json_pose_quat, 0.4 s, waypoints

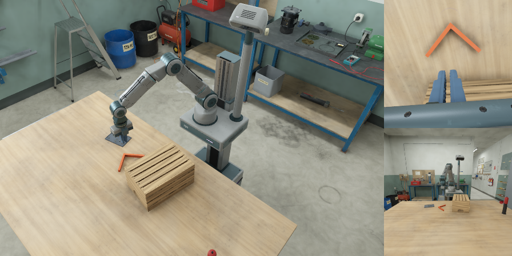R 581 -162 206, 1 0 -100, -99 16 -1, 6. Base. Camera 1187 840 1351, -56 -47 -68, -66 75 2
{"arm": {"position": [0.581, -0.162, 0.206], "rotation": [0.001, -0.650, 0.760, -0.003], "gripper": 0.006}, "base": [0.000, 0.000, 0.000]}

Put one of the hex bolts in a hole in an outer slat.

{"arm": {"position": [0.550, -0.212, 0.204], "rotation": [0.000, -0.411, 0.912, -0.002], "gripper": 0.009}}
